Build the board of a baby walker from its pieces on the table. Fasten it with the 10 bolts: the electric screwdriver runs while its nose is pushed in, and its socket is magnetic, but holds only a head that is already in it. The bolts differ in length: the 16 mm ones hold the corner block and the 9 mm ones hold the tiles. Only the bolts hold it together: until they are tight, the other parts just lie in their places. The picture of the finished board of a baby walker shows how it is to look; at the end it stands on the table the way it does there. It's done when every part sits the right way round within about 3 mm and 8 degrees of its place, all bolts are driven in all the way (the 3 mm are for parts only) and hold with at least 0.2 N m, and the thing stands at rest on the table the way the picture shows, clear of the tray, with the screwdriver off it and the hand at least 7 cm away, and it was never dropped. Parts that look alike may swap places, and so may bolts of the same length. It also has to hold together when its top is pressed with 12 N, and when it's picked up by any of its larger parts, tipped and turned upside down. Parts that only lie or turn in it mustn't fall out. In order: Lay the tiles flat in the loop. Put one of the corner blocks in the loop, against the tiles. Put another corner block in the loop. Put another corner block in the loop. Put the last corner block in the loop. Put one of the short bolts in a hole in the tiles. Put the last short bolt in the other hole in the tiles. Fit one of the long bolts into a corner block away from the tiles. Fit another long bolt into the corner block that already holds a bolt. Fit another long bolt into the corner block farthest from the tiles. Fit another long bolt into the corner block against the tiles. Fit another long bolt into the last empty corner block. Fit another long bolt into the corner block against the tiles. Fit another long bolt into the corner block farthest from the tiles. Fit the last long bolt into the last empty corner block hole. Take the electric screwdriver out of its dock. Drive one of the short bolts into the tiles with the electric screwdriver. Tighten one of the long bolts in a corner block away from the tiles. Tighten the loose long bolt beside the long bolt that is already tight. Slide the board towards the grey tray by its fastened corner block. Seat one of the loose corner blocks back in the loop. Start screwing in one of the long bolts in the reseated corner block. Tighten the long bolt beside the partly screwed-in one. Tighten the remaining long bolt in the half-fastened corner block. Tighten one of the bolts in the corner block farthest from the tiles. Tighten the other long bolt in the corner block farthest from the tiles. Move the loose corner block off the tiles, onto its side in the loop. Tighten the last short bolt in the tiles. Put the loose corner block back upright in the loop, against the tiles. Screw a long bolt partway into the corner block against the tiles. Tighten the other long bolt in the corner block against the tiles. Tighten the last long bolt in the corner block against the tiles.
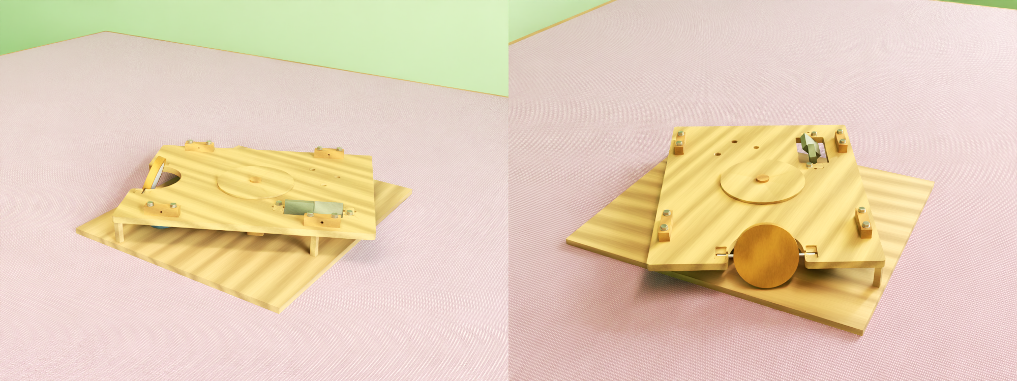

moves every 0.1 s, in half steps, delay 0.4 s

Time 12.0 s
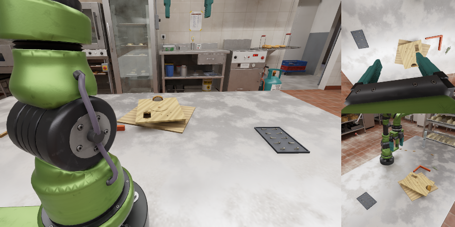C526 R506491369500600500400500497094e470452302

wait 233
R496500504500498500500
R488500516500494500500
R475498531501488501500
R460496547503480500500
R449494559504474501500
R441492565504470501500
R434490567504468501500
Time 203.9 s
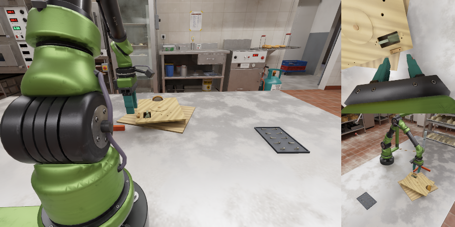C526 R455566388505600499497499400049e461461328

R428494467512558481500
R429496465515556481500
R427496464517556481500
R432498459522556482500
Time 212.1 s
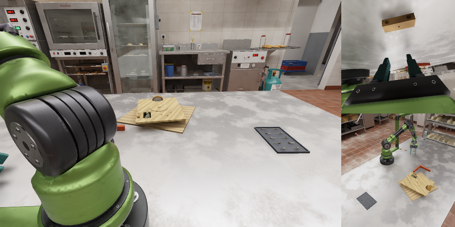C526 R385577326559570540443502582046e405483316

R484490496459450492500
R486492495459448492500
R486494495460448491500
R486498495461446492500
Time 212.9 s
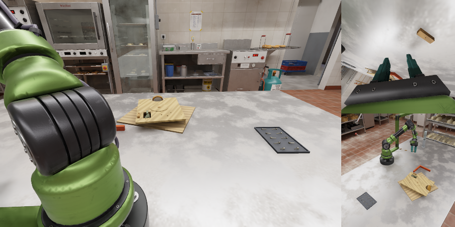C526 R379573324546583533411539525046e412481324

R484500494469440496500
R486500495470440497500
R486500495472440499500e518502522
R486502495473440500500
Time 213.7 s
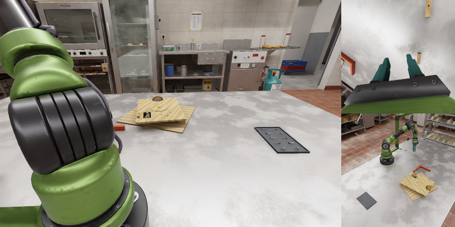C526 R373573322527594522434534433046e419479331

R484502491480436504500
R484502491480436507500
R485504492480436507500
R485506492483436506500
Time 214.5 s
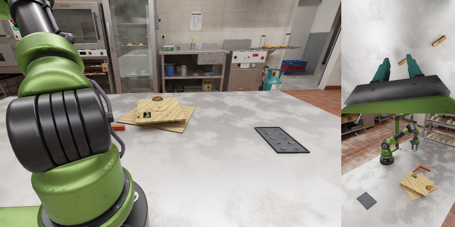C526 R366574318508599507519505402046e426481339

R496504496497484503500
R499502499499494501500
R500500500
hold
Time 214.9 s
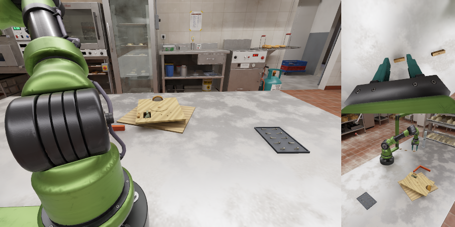C526 R364576317501600501553500415046e428485344

hold
hold
hold
hold
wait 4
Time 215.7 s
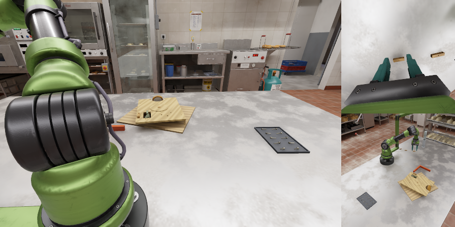C526 R364576317500600500557500418046e428485344

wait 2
R500502500
R501508501
R501512501
R501512501
R501512499
R501512499
R500512500
R500512503
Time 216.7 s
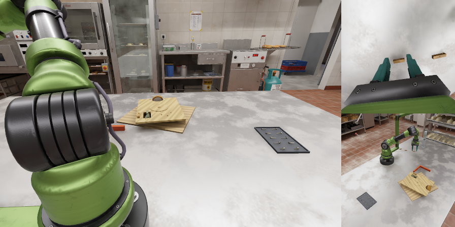C526 R364578317500600500557500418046e428486345

R499512501
R500512500
R500510500
R500510500
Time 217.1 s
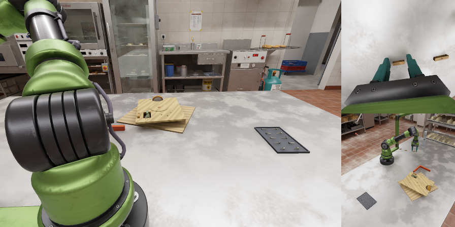C526 R364580317500600500557500418046e427487345

R500500500
hold
hold
hold
hold
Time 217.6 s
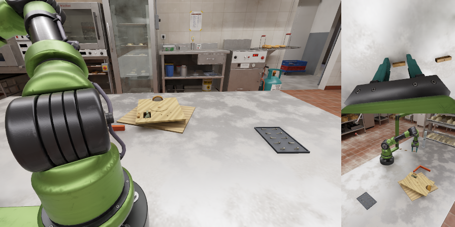C526 R364582317500600500557500418046e426488345

hold
R500500500500500500497
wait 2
R500500500500500500497
hold
R500500500500500500497
hold
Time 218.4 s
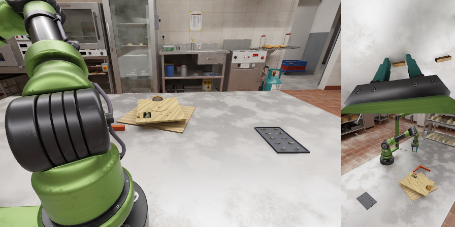C526 R364582317500600500557500418043e426488345

R500500500500500500497
hold
R500500500500500500497
hold
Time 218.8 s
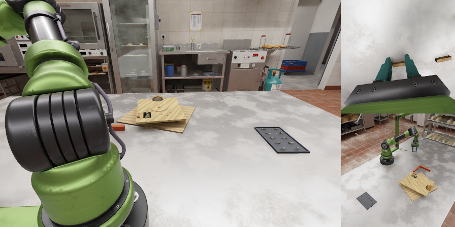C526 R364582317500600500557500418037e426488345

R500500500500500500497
R500500500500500500497
hold
hold
R500500500500500500497
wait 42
R501498501
R501494501
R505484507501504496500
R511474515502508491500
R518466530502514486500
R529462545505522477500
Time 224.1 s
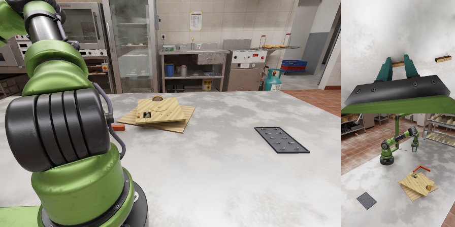C526 R364582317500600500557500418034e426488345

R541464556506528470500
R549472559507532466500
R552480561507534463500
R557486562505536459500e487510499
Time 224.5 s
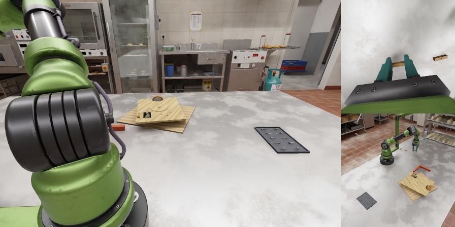C526 R366577320506600501552498415034e428485344

R560492562505538459500
R564498561505538456500
R568500559504538455500
R576502556501538455500
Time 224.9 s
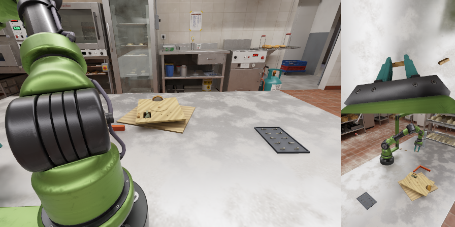C526 R376571333530595501530492405034e428482341

R580508551501538455500
R580514546501538455500
R575518539499534456500
R565518532497528462500e490550520
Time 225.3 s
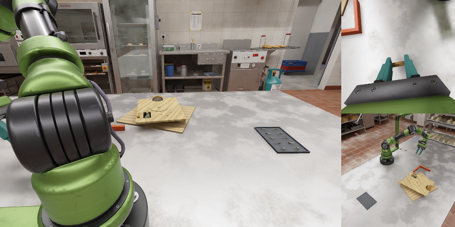C526 R389570346558581492499490400034e424486342

R549516523497522470500
R533514514498514479500
R522510506499508489500
hold
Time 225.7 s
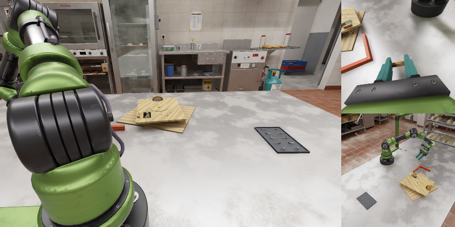C526 R406572356576559473470495405034e421494346

hold
hold
hold
hold
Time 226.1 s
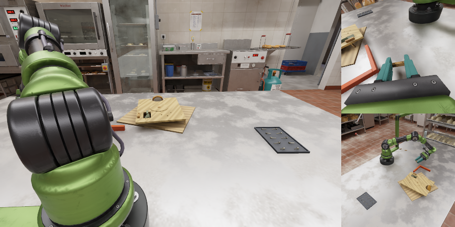C526 R414575359581545462458499409034e420501348

hold
R500500500499500499500
hold
hold
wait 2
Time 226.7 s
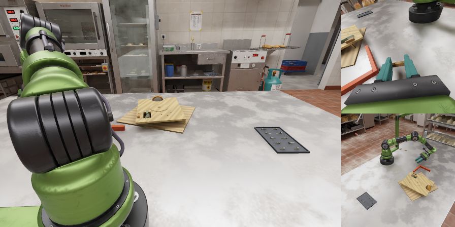C526 R414575360581545462458500409034e420501348

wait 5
R500502500
R500504500
R500508500
R499512499
R499512499
R499510501
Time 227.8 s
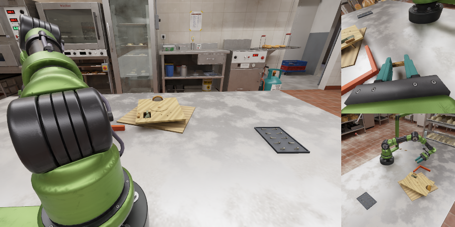C526 R414575360581545462458499409034e420502348

R499510501
R500512500
R500510500
R500500500
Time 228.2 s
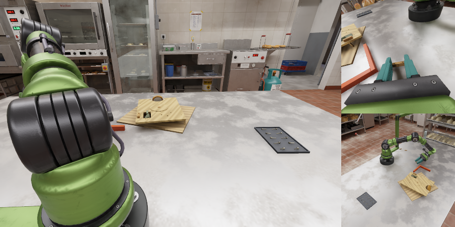C526 R414578359581545462458500409034e419503349

hold
hold
hold
hold
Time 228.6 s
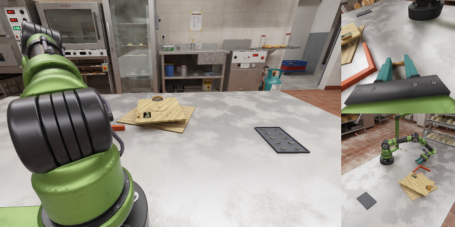C526 R414579360581544462457500409034e419505349

hold
hold
R500500500500500500512
hold
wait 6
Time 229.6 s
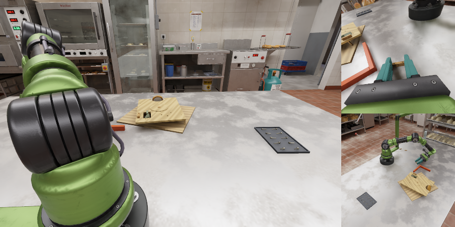C526 R414579360581545462458500409034e419505349

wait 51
R503494500500498503500
R507486501499496507500
R510476504499490516500
R512468505498486526500
R510468504499484537500
R508472500504486547500
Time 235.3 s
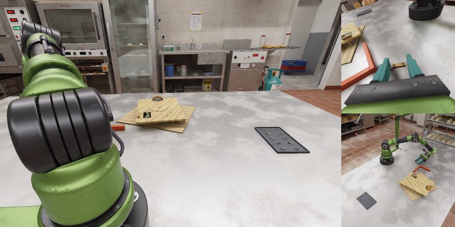C526 R414579360581545462458499409046e419504349

R504482496508490551500
R497492492512498552500e596438490
R488500492515504552500
R483504495519510550500
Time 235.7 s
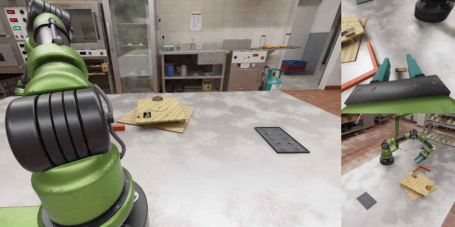C526 R416573360574559469468491406046e429492349

R479508500524514548500
R479514505526518545500
R483518509525518541500
R486520512522518536500
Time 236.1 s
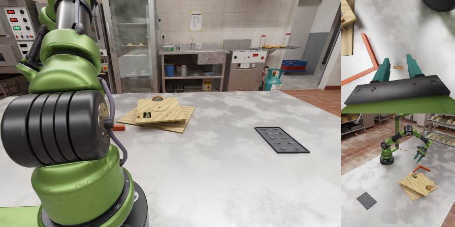C526 R416571359548585477474489404046e448478347

R489516512518514527500
R492514509514510518500e518496495
R496508504
R499504501503502503500
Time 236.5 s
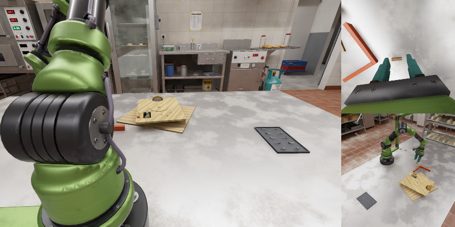C526 R412573359515598490465496406046e462471342

hold
hold
hold
hold
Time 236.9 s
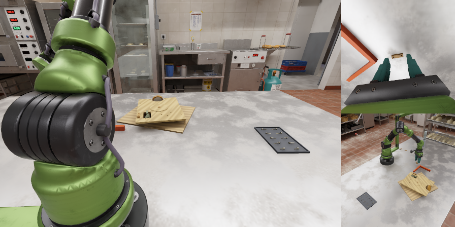C526 R410576361501600499459500409046e466469340

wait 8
R500504500
R500510500
R500512500
R501512499
R503512500
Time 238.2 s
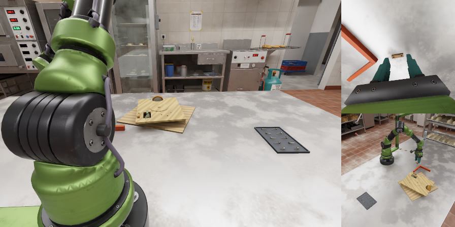C526 R410576361500600500458500409046e466469340

R503512500
R500510500
R500510500
R500510500
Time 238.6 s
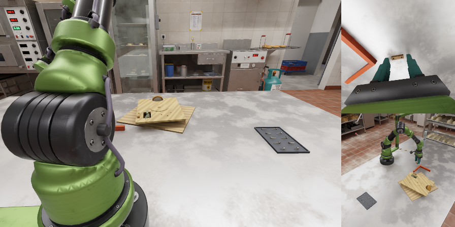C526 R410578361500600500458500409046e466470341

R501510499
R500510500
R501510501
R500500500
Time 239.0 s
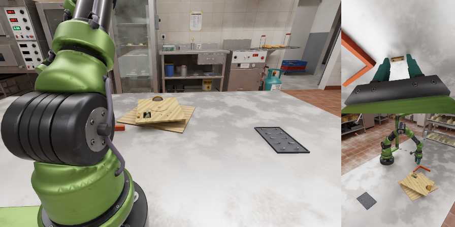C526 R411581361500600500458500409046e465471342

hold
hold
hold
hold
